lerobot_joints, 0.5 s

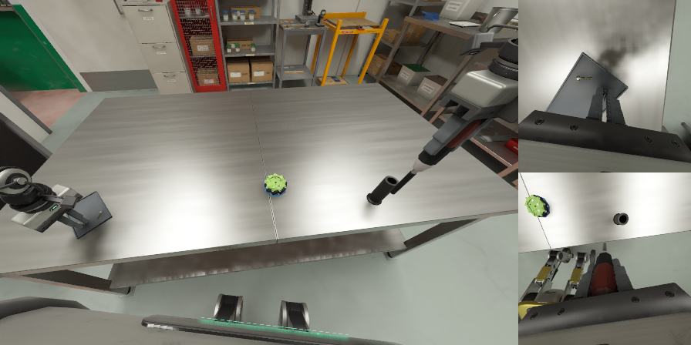R joints 111 68 -93 111 104 -102 27, 386 -306 312, 0 0 -100, 30 -95 0, 30. L joints 57 92 -94 86 -86 54 -109, 288 567 22, 0 0 -100, -98 21 0, 8. Torso joints 413. Base. Head 5 50. Camera 117 6 522, 64 6 -77, 9 -100 0
{"right_j1.pos": 111.3, "right_j2.pos": 67.6, "right_j3.pos": -93.1, "right_j4.pos": 111.2, "right_j5.pos": 103.5, "right_j6.pos": -102.4, "right_j7.pos": 27.4, "right_grip.pos": 27, "left_j1.pos": 57.5, "left_j2.pos": 91.9, "left_j3.pos": -94.0, "left_j4.pos": 86.5, "left_j5.pos": -86.2, "left_j6.pos": 53.7, "left_j7.pos": -108.8, "left_grip.pos": 7, "t1.pos": 413.3, "forward.pos": 0.0, "left.pos": 0.0, "turn_left.pos": 0.0, "pan.pos": 5.0, "tilt.pos": 50.1}

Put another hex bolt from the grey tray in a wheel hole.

{"right_j1.pos": 111.3, "right_j2.pos": 67.6, "right_j3.pos": -93.0, "right_j4.pos": 111.2, "right_j5.pos": 103.6, "right_j6.pos": -102.5, "right_j7.pos": 27.4, "right_grip.pos": 18, "left_j1.pos": 57.4, "left_j2.pos": 88.5, "left_j3.pos": -93.3, "left_j4.pos": 81.1, "left_j5.pos": -84.5, "left_j6.pos": 54.4, "left_j7.pos": -111.4, "left_grip.pos": 0, "t1.pos": 413.5, "forward.pos": 0.0, "left.pos": 0.0, "turn_left.pos": 0.0, "pan.pos": 5.0, "tilt.pos": 50.0}
